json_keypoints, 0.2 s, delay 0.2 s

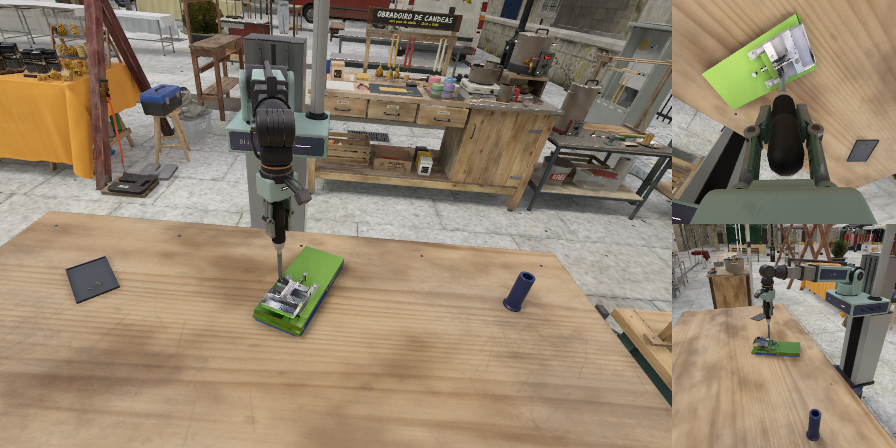R 648 123 231, 2 1 -100, 69 -72 1, 32. Base. Camera 1277 225 686, -82 4 -57, -1 100 8
{"arm": {"points": [645.8, 121.9, 351.4, 630.3, 141.9, 231.2, 666.2, 104.2, 231.6]}, "base": [0.0, 0.0, 0.000]}

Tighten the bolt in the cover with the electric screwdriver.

{"arm": {"points": [645.7, 122.0, 344.6, 641.2, 130.3, 224.6, 655.0, 115.8, 224.8]}}
